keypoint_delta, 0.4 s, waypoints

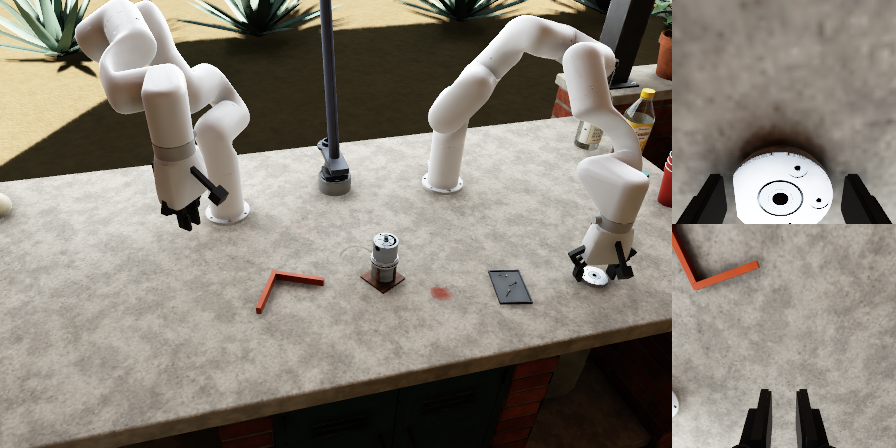R -297 660 891, 0 100 0, -50 0 -87, 17. L 641 906 997, 0 100 0, -100 0 -9, 78. Camera 930, 0 61 80, 100 0 0

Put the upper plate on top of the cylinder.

R500500500 L500500500539500504462500497
